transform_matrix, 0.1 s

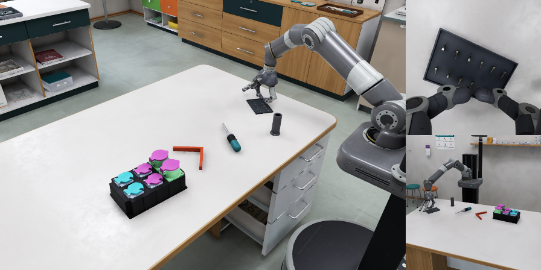R 705 -212 28, 6 4 -100, 97 -23 5, 6, tips 0 -16 158, 30 124 157, 0 13 160, -30 124 157. Base. Camera -129 1197 915, 55 -61 -57, -74 -67 1
matrix: 0.227 0.972 0.055 0.705 0.973 -0.229 0.036 -0.212 0.048 0.045 -0.998 0.028; gripper: 0.006; thumb: 0.000 -0.016 0.158; index: 0.030 0.124 0.157; middle: 0.000 0.013 0.160; ring: -0.030 0.124 0.157
base: 0.000 0.000 0.000

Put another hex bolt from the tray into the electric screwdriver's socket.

matrix: 0.219 0.974 0.055 0.704 0.975 -0.221 0.037 -0.212 0.048 0.045 -0.998 0.027; thumb: 0.000 -0.015 0.157; index: 0.030 0.125 0.157; ring: -0.030 0.125 0.157
